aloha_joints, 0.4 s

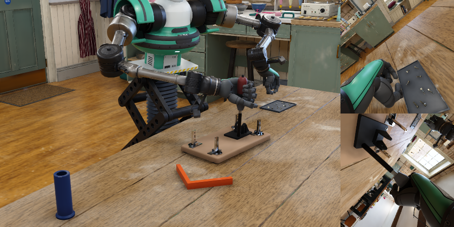R joints 62 48 -63 80 -38 27 8, 687 -149 167, 95 28 -13, -30 94 -17, 0, tips 35 63 103, 20 37 69, 5 35 70, -9 30 67, -21 29 65. L joints 73 59 -88 120 56 -115 166, 388 292 46, 8 2 -100, 23 -97 0, 4, tips 17 -33 106, 18 -61 108, 6 -43 74, -10 -40 66, -22 -39 60. Torso joints 227. Base. Camera 1634 -1265 594, -75 59 -31, 62 78 -1
[1.279, 1.028, -1.542, 2.089, 0.975, -1.999, 2.890, 0.04, 0.017, -0.033, 0.106, 0.018, -0.061, 0.108, 0.006, -0.043, 0.074, -0.010, -0.040, 0.066, -0.022, -0.039, 0.060, 1.090, 0.846, -1.108, 1.396, -0.664, 0.467, 0.143, 0.00, 0.035, 0.063, 0.103, 0.020, 0.037, 0.069, 0.005, 0.035, 0.070, -0.009, 0.030, 0.067, -0.021, 0.029, 0.065, 0.227, 0.000, 0.000, 0.000]

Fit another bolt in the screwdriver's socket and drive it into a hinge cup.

[1.280, 1.027, -1.541, 2.088, 0.975, -1.999, 2.889, 0.04, 0.017, -0.033, 0.106, 0.018, -0.060, 0.108, 0.006, -0.043, 0.073, -0.010, -0.040, 0.065, -0.021, -0.039, 0.060, 1.195, 0.746, -1.171, 1.153, -0.634, 0.631, 0.301, 0.00, 0.034, 0.065, 0.102, 0.022, 0.044, 0.056, 0.005, 0.043, 0.056, -0.010, 0.040, 0.051, -0.021, 0.040, 0.048, 0.227, 0.000, 0.000, 0.000]
